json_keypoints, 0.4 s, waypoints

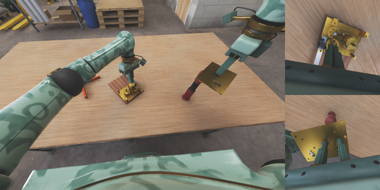R 417 -325 262, 0 0 -100, 61 -79 0, 25. L 565 27 69, -22 -1 -97, -69 70 15, 2. Base. Camera 175 -7 507, 54 -5 -84, -9 -100 0
{"right": {"points": [417.1, -325.0, 382.5, 403.5, -307.0, 262.5, 431.2, -342.8, 262.5]}, "left": {"points": [591.5, 28.3, 186.4, 557.0, 35.0, 71.1, 572.6, 19.2, 67.7]}, "base": [0.0, 0.0, 0.000]}

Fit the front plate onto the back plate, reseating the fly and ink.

{"right": {"points": [417.0, -325.2, 383.7, 411.0, -316.7, 263.8, 423.2, -332.6, 263.7]}, "left": {"points": [588.0, 28.3, 187.9, 554.6, 34.1, 72.3, 568.5, 20.0, 69.3]}, "base": [0.3, 0.0, 0.000]}
